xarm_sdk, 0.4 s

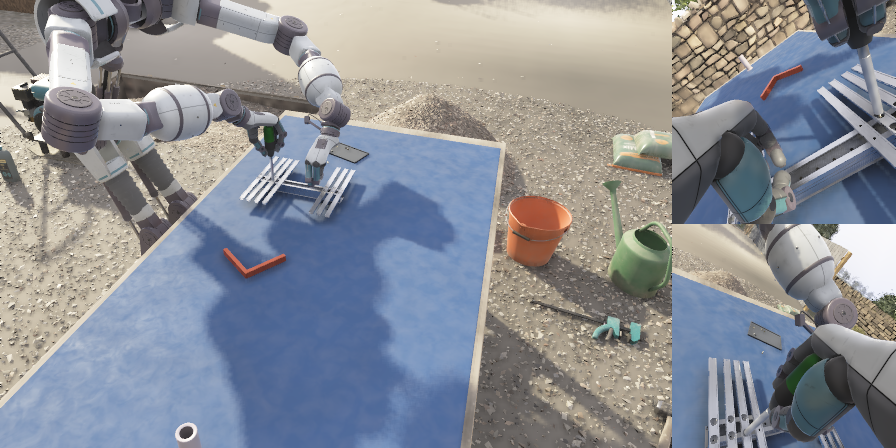R 569 -46 164, 13 15 -98, 55 81 20, 21, tips 22 36 153, 34 77 155, 9 76 154. L 721 -33 44, 0 -13 -99, -1 99 -13, 0, tips 24 -44 133, 27 -73 135, 9 -54 93. Base. Camera 1231 -1426 968, -24 77 -59, 95 31 2
right.set_servo_cartesian([568.6, -45.8, 164.0, 168.4, 1.3, 145.3])
right.set_gripper_position(148)
right.move_thumb(21.9, 35.5, 153.0)
right.move_index(34.3, 76.8, 154.6)
right.move_middle(9.2, 76.5, 154.1)
left.set_servo_cartesian([721.4, -33.1, 43.8, -172.3, 0.1, -179.5])
left.set_gripper_position(0)
left.move_thumb(24.3, -44.1, 132.9)
left.move_index(27.0, -72.6, 135.5)
left.move_middle(8.9, -54.0, 92.9)
base.move(0.0, 0.0, 0.0)

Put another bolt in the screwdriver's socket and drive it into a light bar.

right.set_servo_cartesian([569.4, -44.3, 164.1, 168.4, 1.3, 145.3])
right.set_gripper_position(43)
right.move_thumb(26.4, 63.6, 143.9)
right.move_index(31.1, 59.8, 148.6)
right.move_middle(8.5, 67.2, 150.2)
left.set_servo_cartesian([721.5, -33.0, 43.9, -172.3, 0.1, -179.5])
left.move_thumb(24.4, -43.9, 132.9)
left.move_index(26.9, -72.6, 135.4)
left.move_middle(8.9, -54.0, 93.0)
